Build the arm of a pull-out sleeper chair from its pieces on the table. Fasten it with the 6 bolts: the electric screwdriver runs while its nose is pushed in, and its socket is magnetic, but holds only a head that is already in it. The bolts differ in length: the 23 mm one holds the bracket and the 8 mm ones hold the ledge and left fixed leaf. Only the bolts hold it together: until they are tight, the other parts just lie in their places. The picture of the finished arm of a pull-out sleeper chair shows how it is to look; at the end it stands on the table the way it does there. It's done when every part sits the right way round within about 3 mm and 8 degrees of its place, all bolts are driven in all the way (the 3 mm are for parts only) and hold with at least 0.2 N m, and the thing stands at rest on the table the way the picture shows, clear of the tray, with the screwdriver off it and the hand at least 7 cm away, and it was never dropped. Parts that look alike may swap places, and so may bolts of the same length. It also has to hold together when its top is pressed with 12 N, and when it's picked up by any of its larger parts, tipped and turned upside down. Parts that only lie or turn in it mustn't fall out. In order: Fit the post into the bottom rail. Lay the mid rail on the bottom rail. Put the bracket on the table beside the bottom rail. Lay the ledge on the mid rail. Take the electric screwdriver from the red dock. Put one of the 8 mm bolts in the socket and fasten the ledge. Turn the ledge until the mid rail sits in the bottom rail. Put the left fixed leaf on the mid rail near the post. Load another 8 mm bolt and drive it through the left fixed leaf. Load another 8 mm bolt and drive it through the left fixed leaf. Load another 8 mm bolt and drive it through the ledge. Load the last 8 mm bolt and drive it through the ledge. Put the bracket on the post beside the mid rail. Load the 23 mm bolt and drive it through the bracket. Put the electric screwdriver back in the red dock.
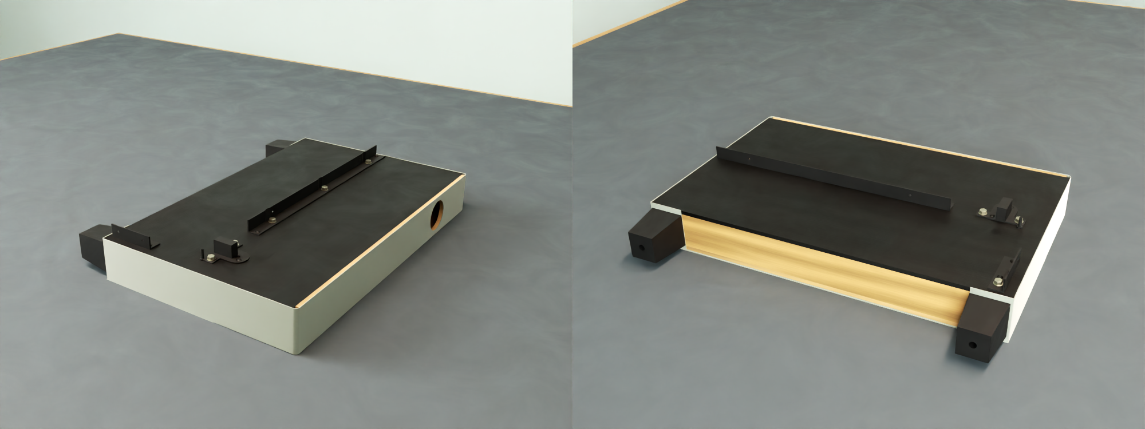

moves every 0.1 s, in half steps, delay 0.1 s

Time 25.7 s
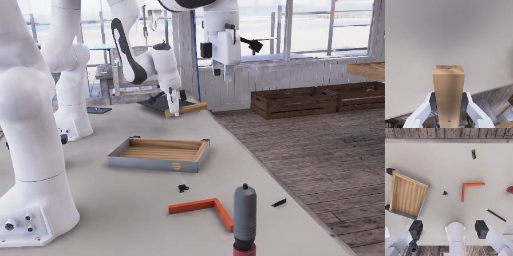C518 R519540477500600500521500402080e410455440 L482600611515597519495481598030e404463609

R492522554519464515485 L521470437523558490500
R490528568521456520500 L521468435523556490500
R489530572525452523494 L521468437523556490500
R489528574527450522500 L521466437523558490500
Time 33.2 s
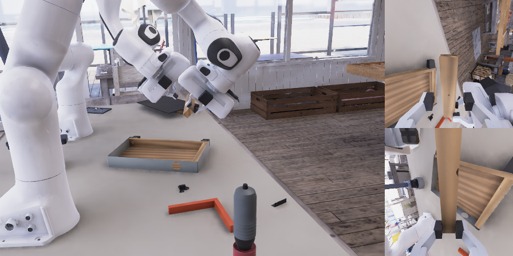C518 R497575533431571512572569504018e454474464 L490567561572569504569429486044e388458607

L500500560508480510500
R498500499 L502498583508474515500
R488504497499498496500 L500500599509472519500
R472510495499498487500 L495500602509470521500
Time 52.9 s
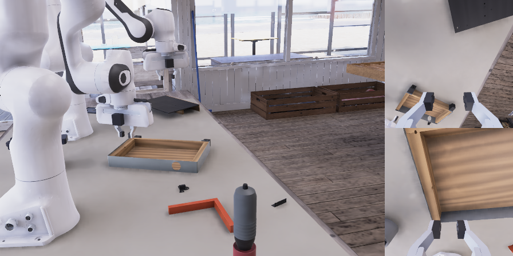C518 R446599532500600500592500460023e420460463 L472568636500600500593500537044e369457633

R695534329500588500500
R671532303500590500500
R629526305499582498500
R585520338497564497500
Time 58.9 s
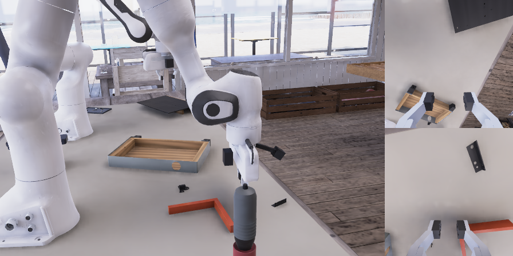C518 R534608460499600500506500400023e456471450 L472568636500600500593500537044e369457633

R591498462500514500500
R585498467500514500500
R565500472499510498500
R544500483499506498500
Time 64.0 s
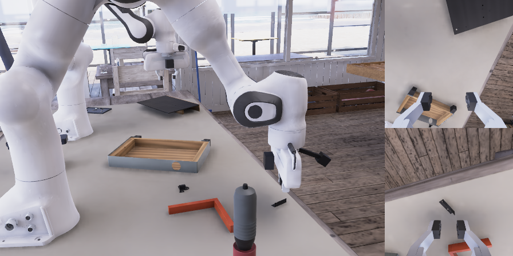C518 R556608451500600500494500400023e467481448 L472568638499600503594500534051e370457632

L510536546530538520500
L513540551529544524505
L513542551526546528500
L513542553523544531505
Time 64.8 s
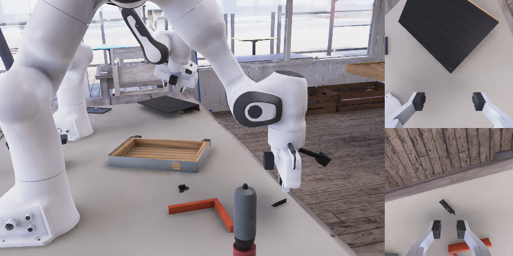C518 R556608451500600500494500400023e467481449 L477584658476588541592534479072e402462612

L513542551500542537500
L514542549496540536500
L511540536497530528500
L505540520498518516500
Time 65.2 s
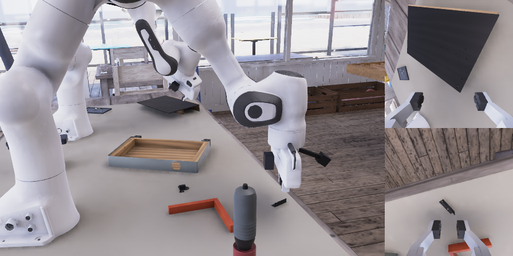C518 R556608451500600500494500400023e467481449 L480593668467580550568557454077e418471606

L502530507
L501520502
L502510501500500500500
hold
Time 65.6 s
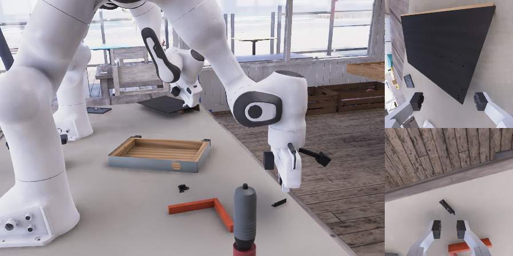C518 R556608451500600500494500400023e467481449 L481599671465578552559562448077e424476606

hold
hold
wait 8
L499504502
L499510504
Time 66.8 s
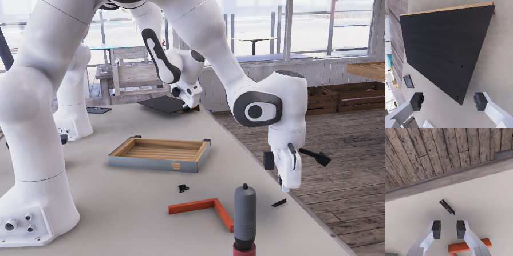C518 R556608451500600500494500400023e467481449 L481600671465578552559562448077e424476606

L498520506
L498528506501500498500
L498536508
L497538510
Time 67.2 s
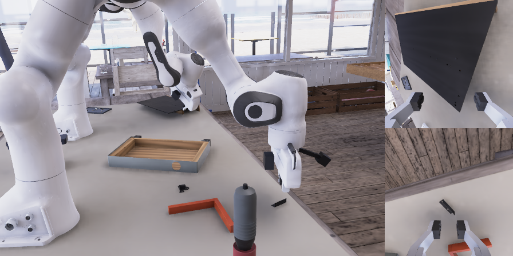C518 R556608451500600500494500400023e467481449 L480604672466578552559561448077e427478606

L495532511
L494524513501500498500
L492514514
L490506516
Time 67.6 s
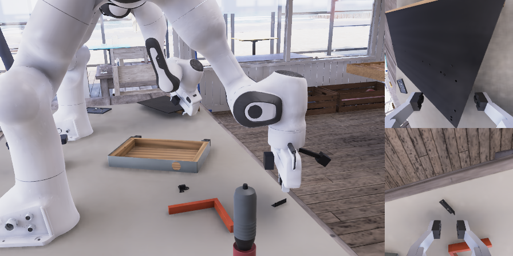C518 R556608451500600500494500400023e467481449 L480611675466578553560561448077e431482606

L489498518
L490498516
L493498512e501502496
L496500507
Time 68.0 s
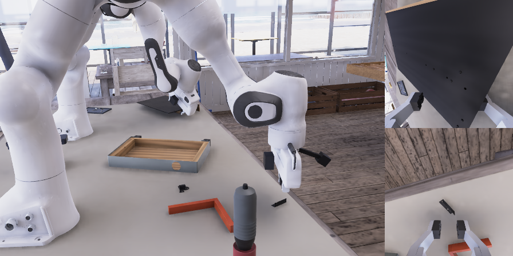C518 R556608451500600500494500400023e467481448 L477611678466578553560561448078e431482608

L497496503501500502500
L498490501505500503500
L500482500510500509500
L502480501513500514500
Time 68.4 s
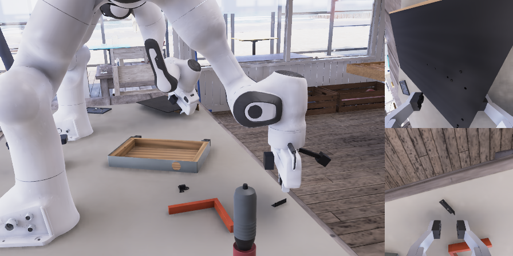C518 R556608451500600500494500400023e467481448 L477610679465576554559563449078e431483606

L502478499518500519500
L501476498521500522500
L503472497521500522500
L502470499521500522500
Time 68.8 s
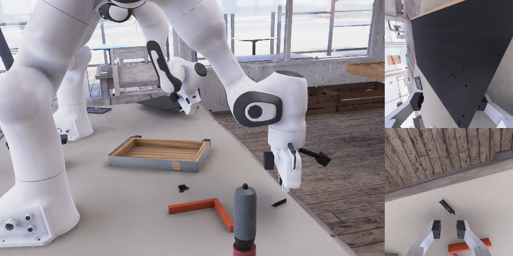C518 R556608451500600500494500400023e467481449 L477605679455563563549577458078e432485601

L502472499523500523500
L502474499523500523500
L503476497522500525500
L503478497522500525500
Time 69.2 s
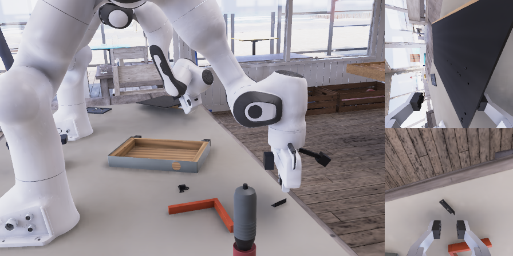C518 R556608451500600500494500400023e467481448 L477599678447547571537588470078e434490596

L503482495523502523500
L505484497521502522500
L505488497513500514500
hold
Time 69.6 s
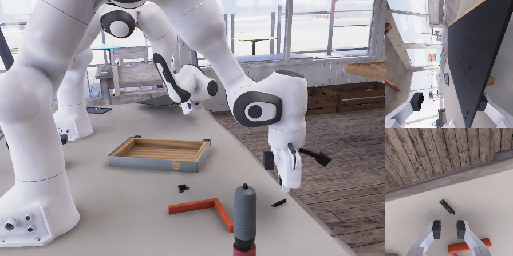C518 R556608451500600500494500400023e467481449 L478595678441524577520597485078e438497590

L500498500502500501500
L500500500502500501483
L500500500500500500500
L499498502
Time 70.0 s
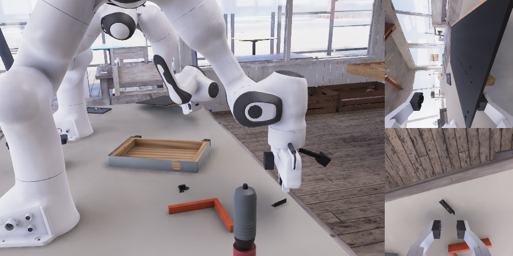C518 R556608451500600500494500400023e467481448 L479594677441522577519597487078e438499590

hold
L500500500500500500479
L498500501
L498498501499500498474
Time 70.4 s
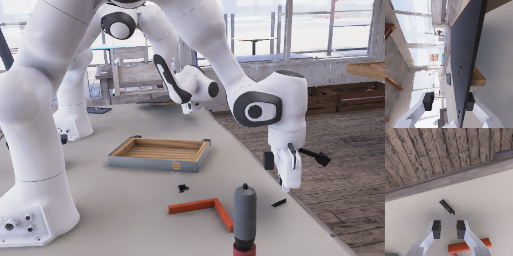C518 R556608451500600500494500400023e467481448 L479594678441522577519597487041e438498590

L497496503495500497500
L499496504495500495484
L499500502497500495500
L500504500497500497500e499500496
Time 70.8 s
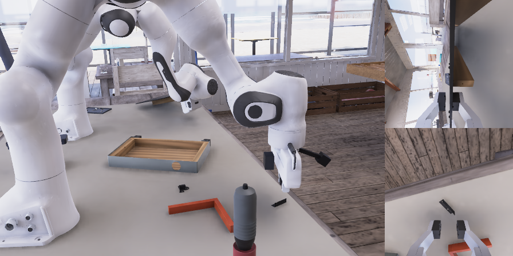C518 R556608451500600500494500400023e467481448 L478594678441526577522596484010e437496591

L500504500
hold
hold
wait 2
L500500500500500500491
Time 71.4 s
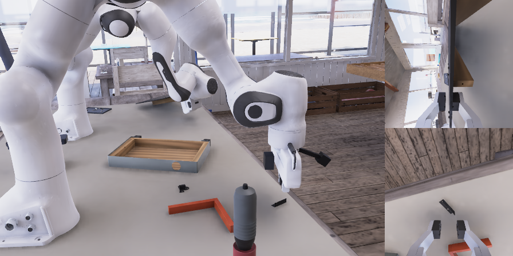C518 R556608451500600500494500400023e467481449 L478594678442527576522596483010e437496590

hold
hold
hold
hold
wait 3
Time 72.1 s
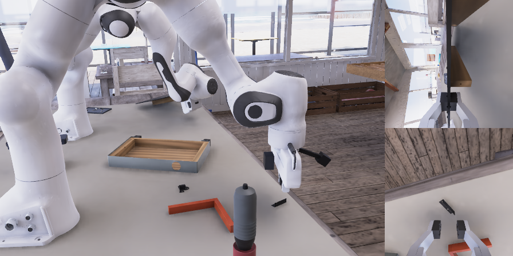C518 R556608451500600500494500400023e467481448 L478594678442527577522596483003e437496590

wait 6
L500498500
L500492500
L500482500
L500464500
L500450500
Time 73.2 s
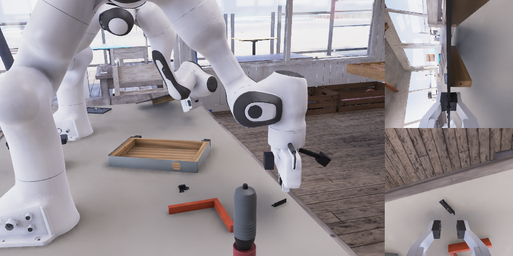C518 R556608451500600500494500400023e467481449 L478592678442528576523596482003e436495591

L501440496502498501500
L501436490502494499500
L500432475498486493500
L499430458495478486500
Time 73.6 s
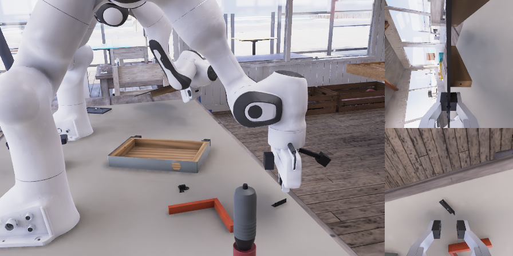C518 R556608451500600500494500400023e467481448 L478579677440529574525595483003e431487592

L501424442493470481500e461458506
L501422436493466481500
L502424432491466481500
L500426430491464479500
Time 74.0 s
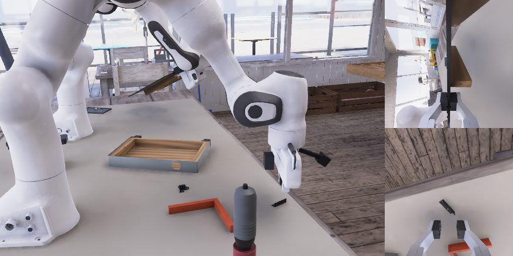C518 R556608451500600500494500400023e467481448 L478564665431543558541590483003e423478594

L501430426491462479500
L500434421491460481500
L500444415490456485500e483486508
L502452409489450487500
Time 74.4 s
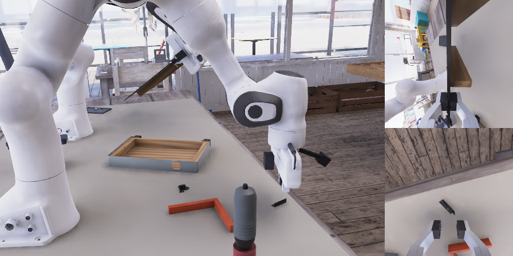C518 R556608451500600500494500400023e467481448 L478550649426558534559580491003e415471598

L503462404489446487500
L504468400489444489500
L503478395488442493500e488492505
L504486393487440494500
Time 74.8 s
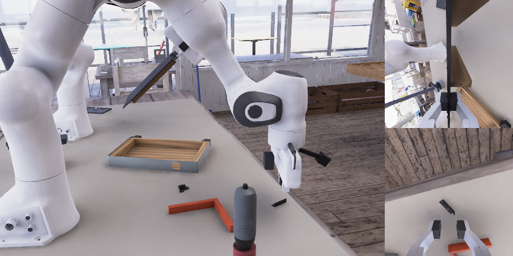C518 R556608451500600500494500400023e467481448 L478542629426567499567574510003e412468601

L504492393486440498500
L504498393485440502500
L504508393484442504500e475486510
L503516397484442506500
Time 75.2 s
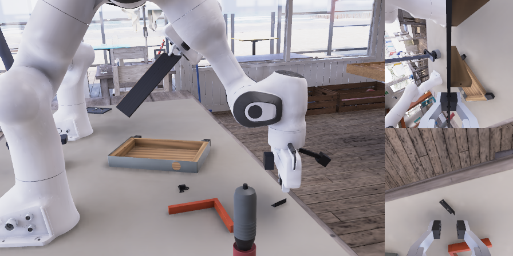C518 R556608451500600500494500400023e467481449 L479541607435566462558575531003e407465603

L504526402485446510500
L504536408484450512500
L504550414486456515500
L503560420486460515500
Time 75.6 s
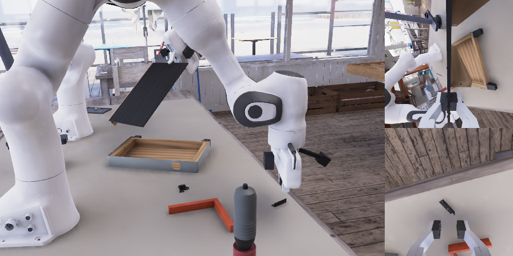C518 R556608451500600500494500400023e467481449 L479548586451556433539582541003e402462605

L504570424486462515500e519514466
L505574427486464515500
L505574429485466517500
L504570433485466517500
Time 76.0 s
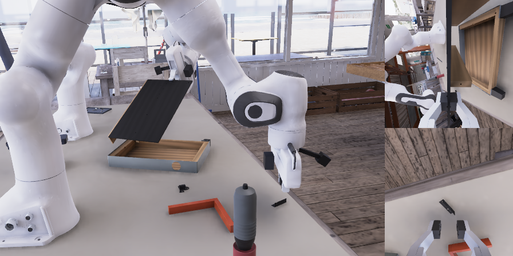C518 R556608451500600500494500400023e467481449 L480560572464546419522589541003e405464599

L501562449489474511500
L501554467494482509500
L502544486
L499538496
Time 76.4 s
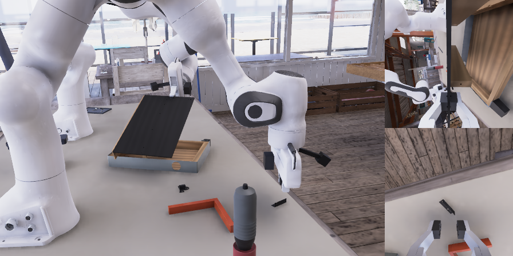C518 R556608451500600500494500400023e467481449 L481574561477536410506593536003e410469593

L500532500
L500530500e520520480
L501522502498498501500
L500514500
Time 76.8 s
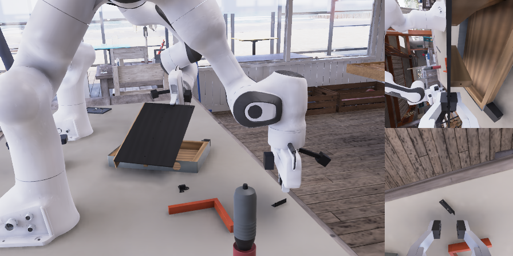C518 R556608451500600500494500400023e467481448 L481581561478536410505593536003e414473589

hold
hold
L500500500498500499500
hold
hold
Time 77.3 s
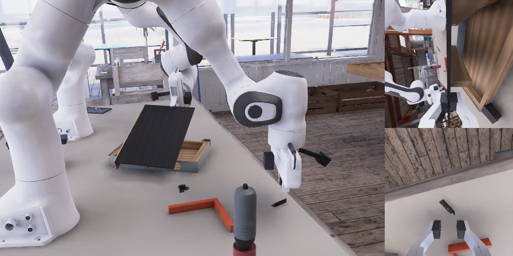C518 R556608451500600500494500400023e467481448 L481582561478536409505593535003e415474588

hold
L500498500500500500514
L500498500500500500507
L500498500500500500517
hold
L499502502498500501516
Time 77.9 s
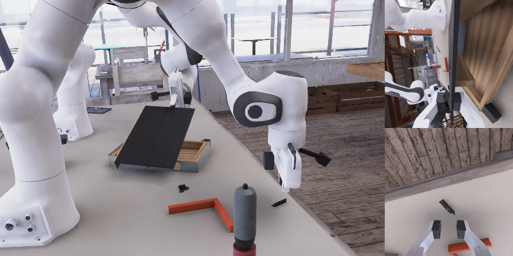C518 R556608451500600500494500400023e467481449 L481582561478536409506593535016e415474588

L501506504
L503512505500500500512
L502516507
L502520509500500500510
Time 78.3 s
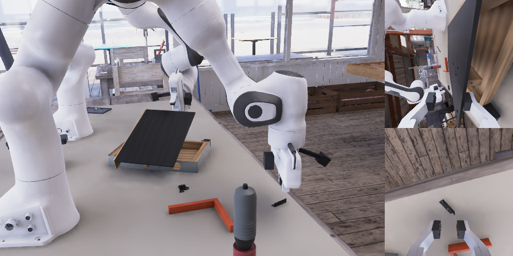C518 R556608451500600500494500400023e467481448 L481583561478535409505594535044e416475588

L502522509
L502524507500500500509
L503524505
L503524505500500500508
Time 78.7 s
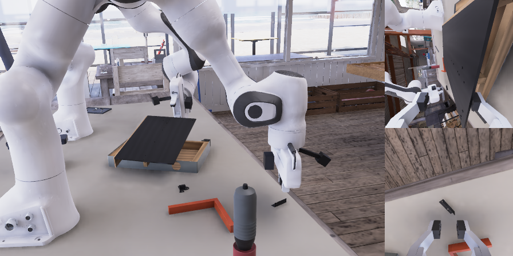C518 R556608451500600500494500400023e467481449 L481588563478535409505594535063e420478587

L501522504
L499520502500500500505
L499518502e509514488
L501518502
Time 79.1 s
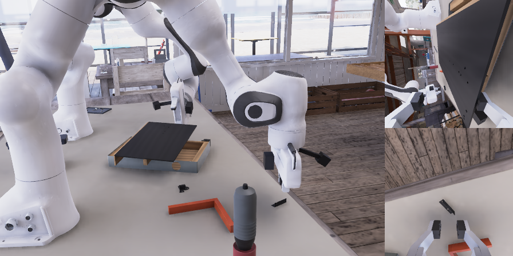C518 R556608451500600500494500400023e467481449 L481592564478535409506594534077e423481585

L501516502
L500514500
L500512500
L500512500
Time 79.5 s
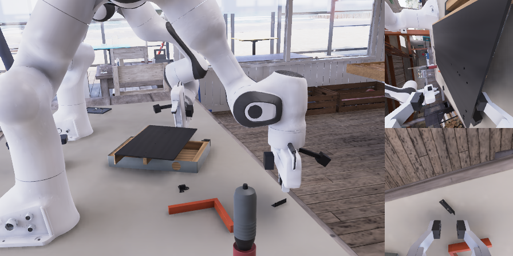C518 R556608451500600500494500400023e467481448 L482596564478535409505594535077e425484584

L501510502
L500508500
hold
hold
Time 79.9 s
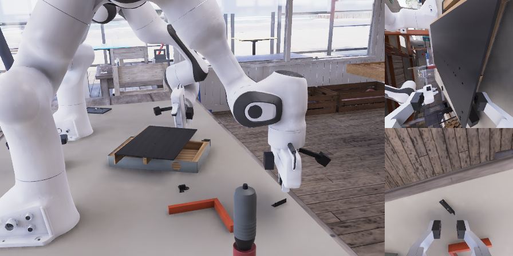C518 R556608451500600500494500400023e467481448 L482598564478535409506594535076e426485583

hold
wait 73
R500500500500500500503
R500502500500496500500
R500502500500488500493
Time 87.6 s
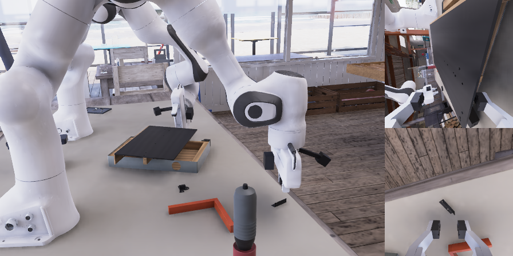C518 R556608451500600500494500400026e467481448 L482598564478535409505594535076e426485583

R498504499500476500500
R498508501500464500487
R498510501500454500500
R496512499502448501496
